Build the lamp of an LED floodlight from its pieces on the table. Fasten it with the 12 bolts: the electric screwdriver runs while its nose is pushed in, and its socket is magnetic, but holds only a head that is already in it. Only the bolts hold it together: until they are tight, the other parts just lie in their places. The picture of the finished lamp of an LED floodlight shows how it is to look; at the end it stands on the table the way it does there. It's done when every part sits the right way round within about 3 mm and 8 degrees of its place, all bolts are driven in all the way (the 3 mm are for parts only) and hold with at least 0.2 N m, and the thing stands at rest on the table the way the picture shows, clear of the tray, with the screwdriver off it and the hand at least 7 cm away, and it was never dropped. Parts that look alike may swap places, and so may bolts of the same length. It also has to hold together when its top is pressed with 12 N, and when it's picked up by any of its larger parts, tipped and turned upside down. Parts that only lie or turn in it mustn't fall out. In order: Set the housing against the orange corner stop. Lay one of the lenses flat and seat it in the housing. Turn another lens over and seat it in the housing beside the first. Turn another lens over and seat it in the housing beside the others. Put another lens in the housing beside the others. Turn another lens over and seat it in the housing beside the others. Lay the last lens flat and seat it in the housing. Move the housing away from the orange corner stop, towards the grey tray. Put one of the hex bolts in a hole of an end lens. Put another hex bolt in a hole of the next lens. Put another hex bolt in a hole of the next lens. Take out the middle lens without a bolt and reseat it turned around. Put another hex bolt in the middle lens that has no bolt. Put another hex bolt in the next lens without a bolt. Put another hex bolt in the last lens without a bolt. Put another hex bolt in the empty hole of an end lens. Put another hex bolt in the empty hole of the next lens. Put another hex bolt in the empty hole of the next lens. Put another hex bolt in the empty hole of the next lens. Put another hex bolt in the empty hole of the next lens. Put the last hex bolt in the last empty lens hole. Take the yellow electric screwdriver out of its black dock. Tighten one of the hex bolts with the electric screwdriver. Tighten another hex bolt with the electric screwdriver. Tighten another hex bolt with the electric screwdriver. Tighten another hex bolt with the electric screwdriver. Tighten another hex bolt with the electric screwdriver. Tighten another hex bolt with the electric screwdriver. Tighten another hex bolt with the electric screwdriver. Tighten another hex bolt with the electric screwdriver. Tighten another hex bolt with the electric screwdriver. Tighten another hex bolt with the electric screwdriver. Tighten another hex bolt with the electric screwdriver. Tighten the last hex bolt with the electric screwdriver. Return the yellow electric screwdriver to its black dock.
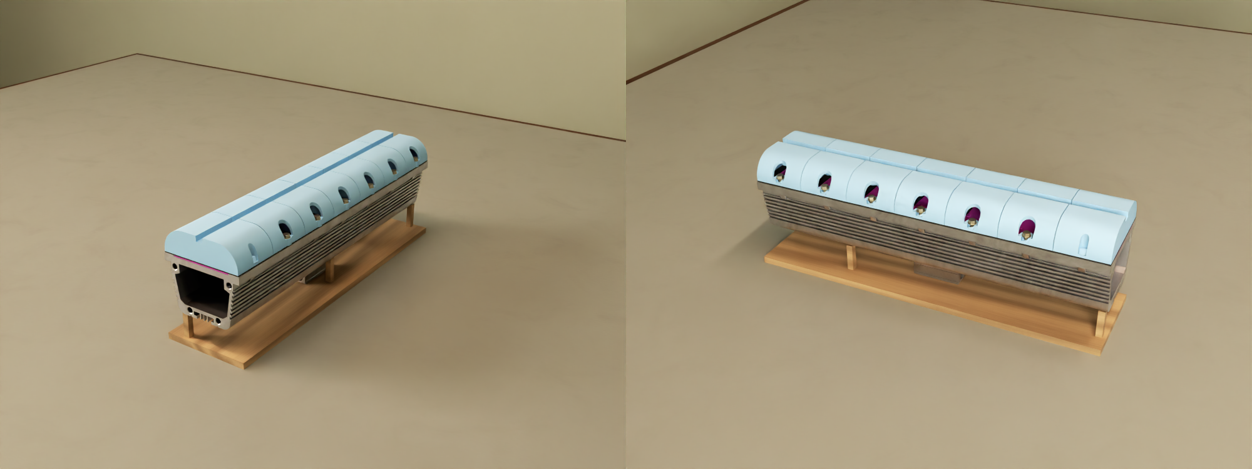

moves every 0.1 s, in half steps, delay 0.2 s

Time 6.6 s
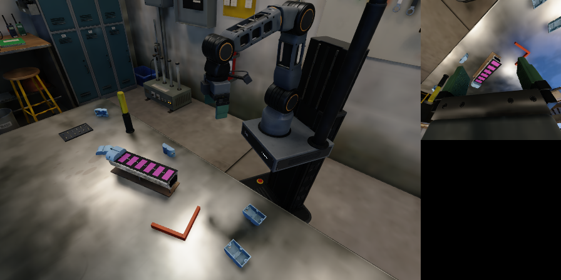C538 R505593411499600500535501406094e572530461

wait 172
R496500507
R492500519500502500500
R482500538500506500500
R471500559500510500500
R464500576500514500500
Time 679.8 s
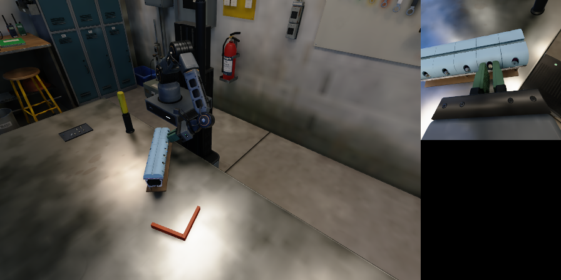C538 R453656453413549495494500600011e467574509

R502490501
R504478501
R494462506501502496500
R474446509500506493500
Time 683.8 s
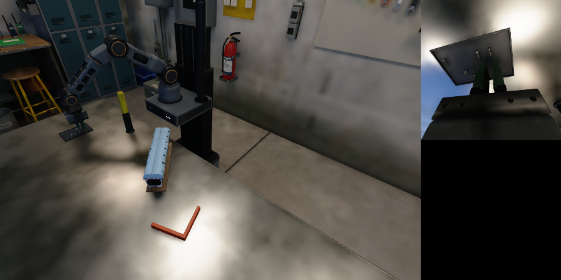C538 R323673495490599510572500569011e384574529

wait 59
R500500500498500499500
R499500502495500497500
R497500505491500492500
R494502508484500484500
R493504510479500481500
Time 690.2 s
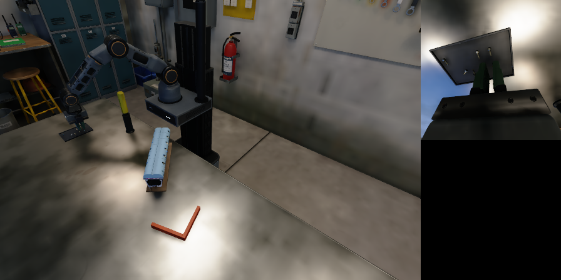C538 R323673495492599508572501569011e384574530

R492502512477500477500
R492500512475500476500
R489500512475500476500
R492502512478500478500
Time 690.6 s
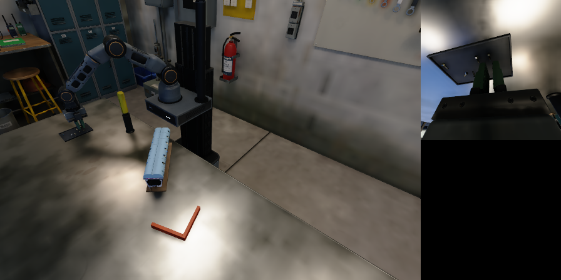C538 R322674498508599492572500569011e379577535

R494502508482500483500
R497504505488500489500
R499506502494500494500
R499510502
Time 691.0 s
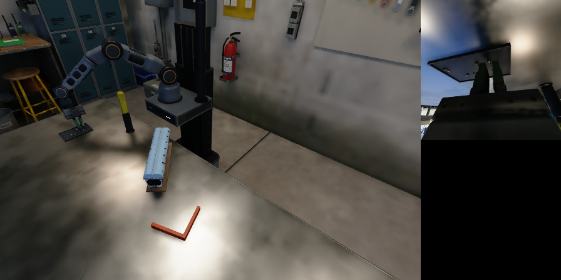C538 R320674500522595477572500569011e374580539

R500510500
R500508500
hold
hold
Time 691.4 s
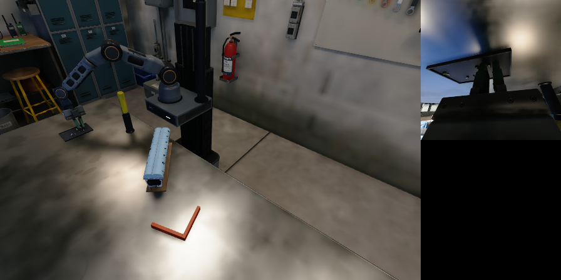C538 R320676500523594476572500569011e373582539

R500502500500500500489
hold
hold
hold
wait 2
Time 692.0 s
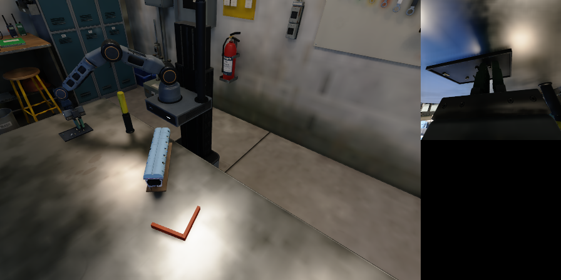C538 R320676500523594476572500569006e373582539

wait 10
R500500500
R501492498
R505478496
R518462491504496505500
R532452481509492511500
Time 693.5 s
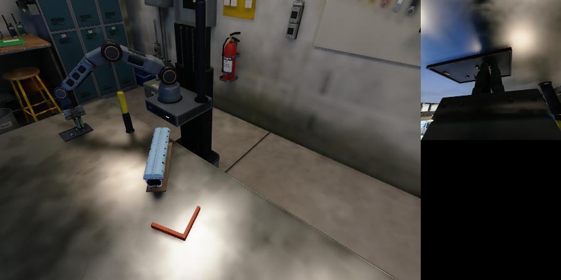C538 R321674500523594476572500569006e374581539

R546442471514490514500
R555436464516488516500
R563436460518486517500
R567442458518484519500
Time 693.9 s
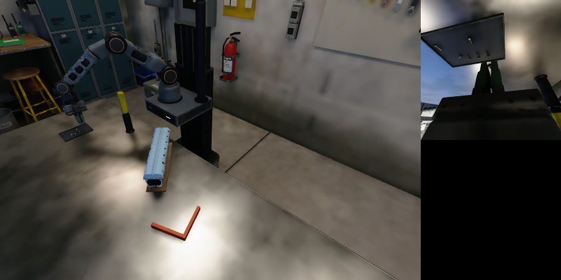C538 R330662494515598486567501574006e385568536

R568450459516484520500
R573456459516486520500
R576462457516486520500
R578466458516486520500
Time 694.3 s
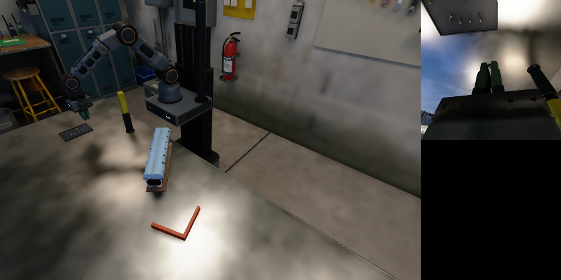C538 R345650485500600499558501582006e400558533

R579468461516486520500
R583470462514486522500
R585474463512486522500
R586478468510486521500
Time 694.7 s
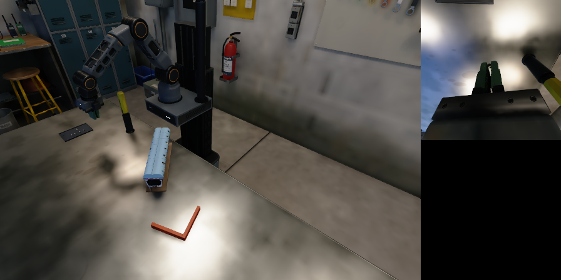C538 R363643475482598510549500587006e414553531

R586482471511486519500
R588486472513486521500
R591490474512486522500
R592492477509486523500
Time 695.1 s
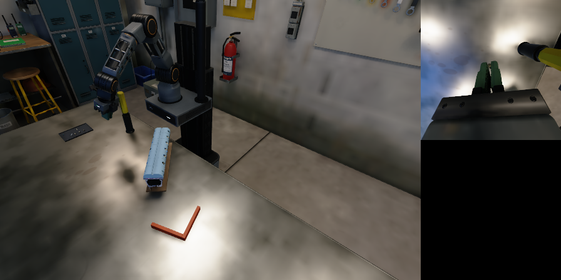C538 R383639468465592515539499592006e425551530

R593496483507486522500
R595498484507486522500
R594502488509486523500
R592504492509486523500
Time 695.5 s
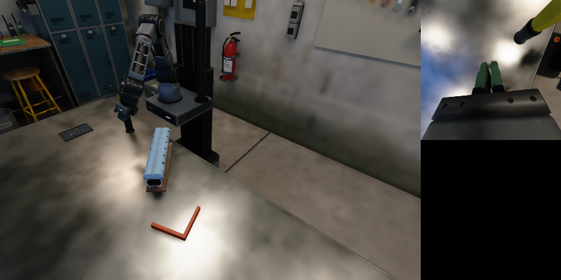C538 R404637464447584516529500596006e434551528

R594508495506486523500
R596512497505486525500
R595516501505486525500
R594522503505486525500
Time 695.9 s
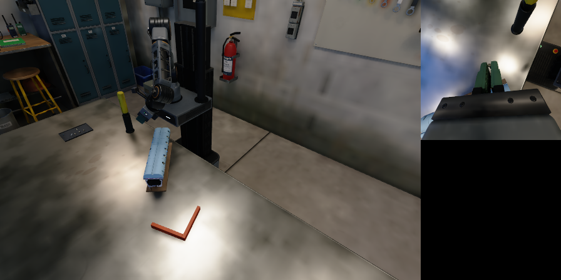C538 R425639463431571513518499598006e445554523

R590528505503486524500
R585536506503486524500
R572538504503488521500
R555538503502490518500
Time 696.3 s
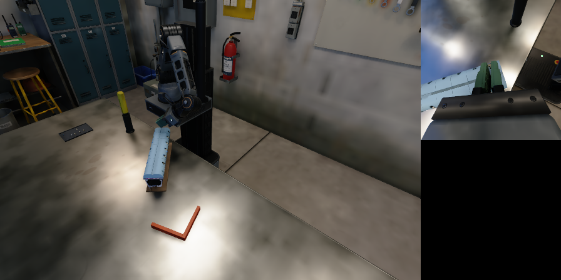C538 R446645464418557507508499600006e459561518

R528534502501494510500
R506528502501496503500
hold
R497504501
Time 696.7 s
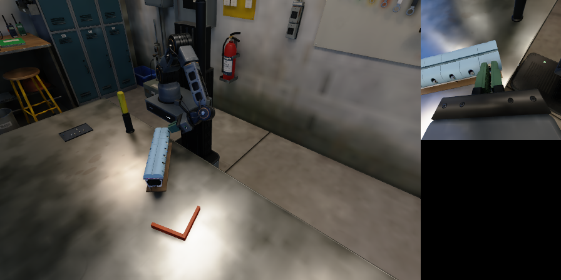C538 R453652464413549503503498600006e466568514

hold
hold
hold
hold
hold
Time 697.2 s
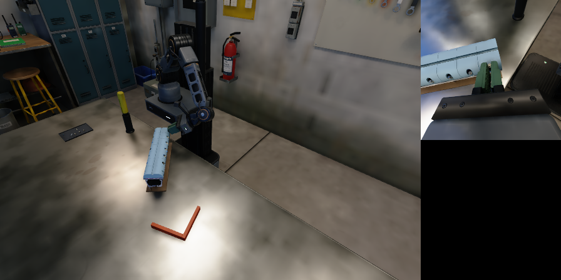C538 R453653464413549503502498600006e466568514

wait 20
R500502500
R500508500
R498510499
R498510499
R500508500
R500506500
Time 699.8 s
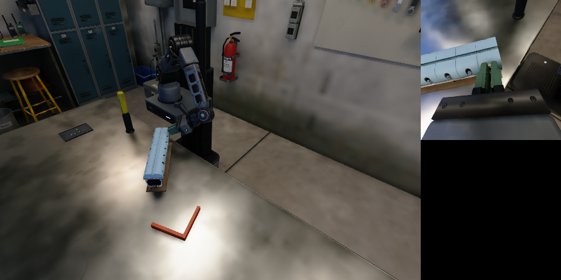C538 R453655464413549503502498600006e466569513

R500504500
R500504500
R500504500
hold
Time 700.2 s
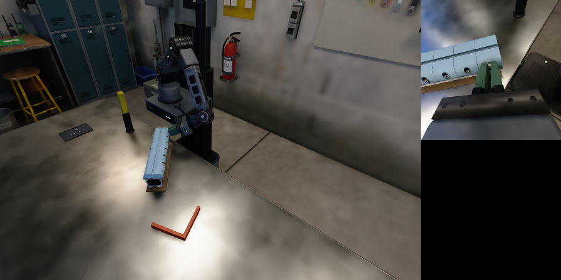C538 R453656464413549503502498600006e467570513

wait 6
R500500500500500500514
R500500500500500500505
hold
hold
hold
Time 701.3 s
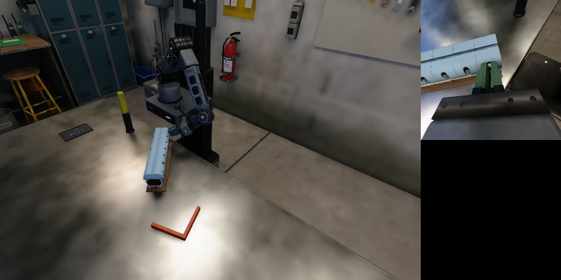C538 R453656464413549503502498600006e467570513

hold
hold
hold
hold
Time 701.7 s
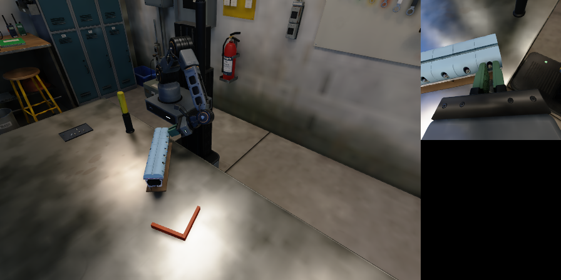C538 R453656464413549503502498600011e467570513

hold
hold
hold
hold
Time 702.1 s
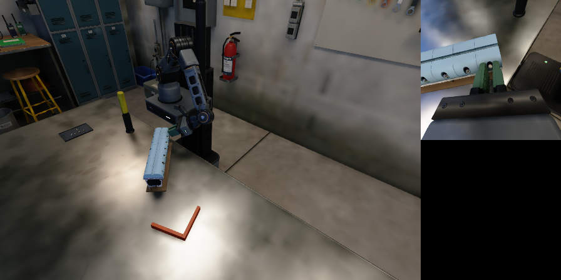C538 R453656464413549503502498600011e467570513

hold
hold
hold
hold
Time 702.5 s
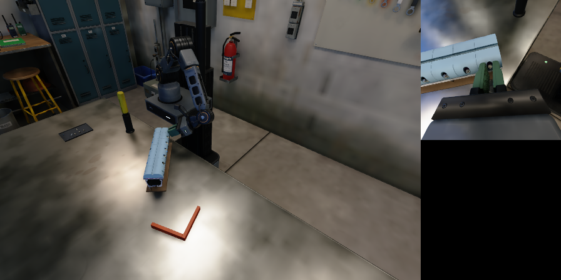C538 R453656464413549503502498600011e467570513

hold
hold
hold
hold
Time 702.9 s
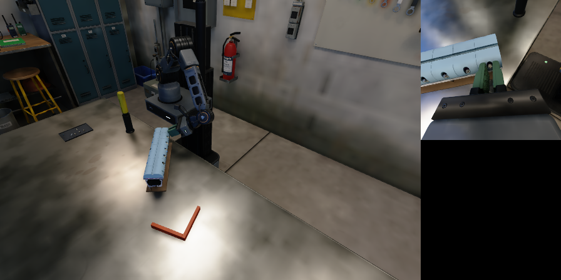C538 R453656464413549503502498600011e467570513

hold
hold
hold
hold
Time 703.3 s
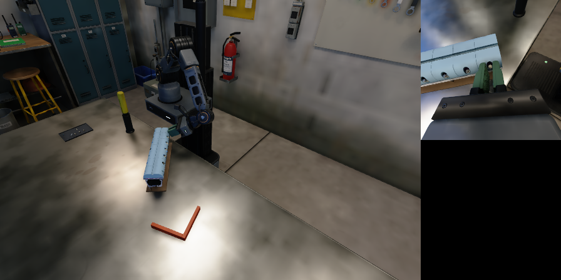C538 R453656464413549503502498600011e467570513

hold
hold
hold
hold
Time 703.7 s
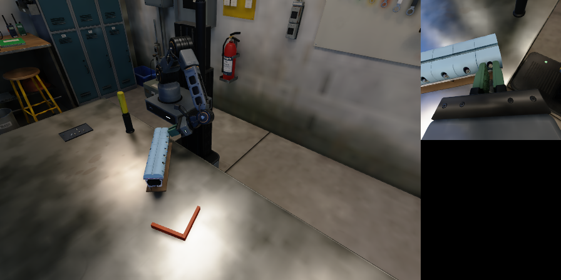C538 R453656464413549503502498600011e467570513

hold
hold
hold
hold
